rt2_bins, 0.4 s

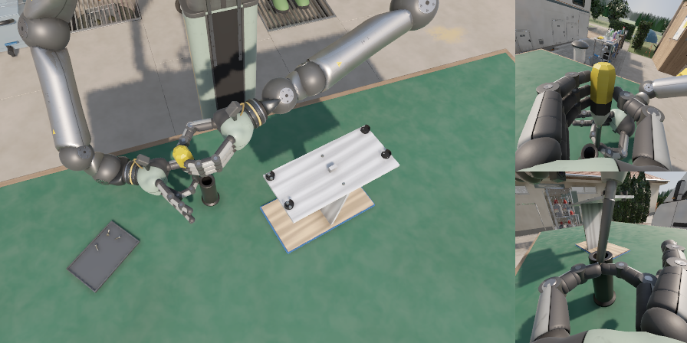R 434 -217 852, 46 89 3, 89 -46 -1, 0, tips 0 -8 128, 23 88 140, 0 5 130, -23 93 138. L 459 -228 1008, 29 -95 -13, -94 -30 13, 27, tips 0 24 144, 23 -21 146, 0 -21 147, -23 -20 147. Base. Camera 863 -233 1634, -46 18 -87, 33 94 2

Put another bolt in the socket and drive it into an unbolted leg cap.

0 128 128 128 128 128 128 255 128 128 128 128 128 128 128 128 128 128 128 128 124 131 128 126 125 128 231 128 128 128 128 128 128 128 128 128 128 129 127 128 128 128
